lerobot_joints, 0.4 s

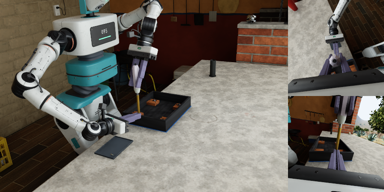R joints 49 66 -89 85 1 56 -130, 434 -189 80, 21 97 -15, 98 -21 0, 1. L joints 113 -7 -110 69 -44 58 141, 433 -192 233, -9 -42 -90, -98 21 0, 28. Torso joints 336. Base. Camera 1050 -1151 637, -48 80 -38, 87 49 -5
{"right_j1.pos": 48.5, "right_j2.pos": 66.3, "right_j3.pos": -88.7, "right_j4.pos": 85.3, "right_j5.pos": 1.0, "right_j6.pos": 56.3, "right_j7.pos": -129.8, "right_grip.pos": 1, "left_j1.pos": 113.2, "left_j2.pos": -6.8, "left_j3.pos": -109.6, "left_j4.pos": 69.3, "left_j5.pos": -44.1, "left_j6.pos": 58.4, "left_j7.pos": 141.2, "left_grip.pos": 22, "t1.pos": 335.7, "forward.pos": 0.0, "left.pos": 0.0, "turn_left.pos": 0.0}

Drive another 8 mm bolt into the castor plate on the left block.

{"right_j1.pos": 48.3, "right_j2.pos": 66.2, "right_j3.pos": -88.5, "right_j4.pos": 85.0, "right_j5.pos": 1.4, "right_j6.pos": 56.9, "right_j7.pos": -130.0, "right_grip.pos": 0, "left_j1.pos": 113.5, "left_j2.pos": -6.5, "left_j3.pos": -109.3, "left_j4.pos": 69.5, "left_j5.pos": -43.9, "left_j6.pos": 58.7, "left_j7.pos": 141.0, "left_grip.pos": 0, "t1.pos": 335.8, "forward.pos": 0.0, "left.pos": -0.1, "turn_left.pos": 0.0}
